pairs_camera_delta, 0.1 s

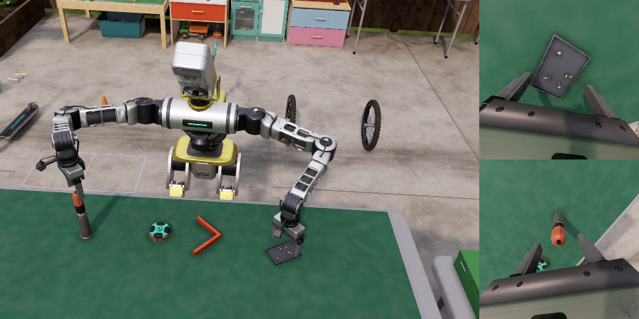R -570 103 1519, -4 78 62, -65 -50 58, 70. L 172 316 1630, -4 78 62, -68 -48 56, 104. Base. Camera 1286, 5 -78 -62

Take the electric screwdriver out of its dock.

R: position x=-2 y=+23 z=+18 rotation rx=+0.1 ry=-1.4 rz=-1.1 | L: position x=+0 y=+0 z=+0
